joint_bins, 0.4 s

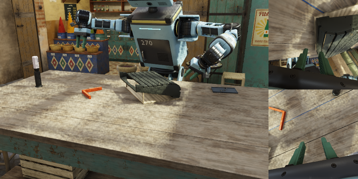R joints 126 72 -84 115 88 -91 43, 485 -371 255, 26 0 -97, 0 -100 0, 44. L joints 119 72 -108 83 137 -86 29, 437 394 128, -26 -66 -70, 52 -71 47, 30. Torso joints 396. Base. Camera 1742 813 498, -81 -49 -32, -51 86 -1

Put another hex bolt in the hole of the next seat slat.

128 128 128 128 128 128 128 103 119 136 122 129 133 137 168 70 128 128 128 128
